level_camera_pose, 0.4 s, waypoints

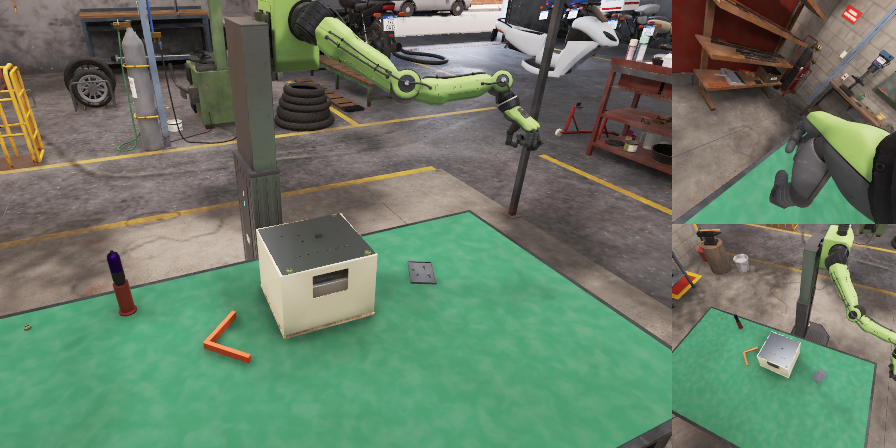R 590 510 1374, 0 100 0, 75 0 -66, 17, tips 17 24 107, 17 69 108, 6 43 74, -10 40 66. Base. Camera 846, 0 49 87, 100 -1 0
R648628593500600500575500434017t500500500i500500500m500500500r500500500 B500500500

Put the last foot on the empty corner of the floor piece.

R647627593500600500575500434017 B388500500
